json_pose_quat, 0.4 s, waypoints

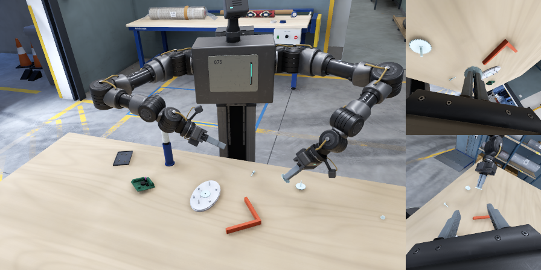R 465 -37 233, -1 86 -52, 83 29 47, 61. L 489 217 111, 0 -67 -75, 67 -55 49, 5. Base. Camera 1415 72 865, -84 -15 -52, -13 99 -7
{"right": {"position": [0.465, -0.037, 0.233], "rotation": [0.238, -0.410, -0.768, -0.430], "gripper": 0.061}, "left": {"position": [0.489, 0.217, 0.111], "rotation": [0.333, 0.871, 0.339, -0.127], "gripper": 0.005}, "base": [0.000, 0.000, 0.000]}

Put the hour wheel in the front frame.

{"right": {"position": [0.469, -0.037, 0.197], "rotation": [0.417, -0.472, -0.588, -0.507]}, "left": {"position": [0.480, 0.122, 0.144], "rotation": [0.521, 0.830, 0.172, -0.102], "gripper": 0.000}, "base": [0.000, 0.000, -0.001]}
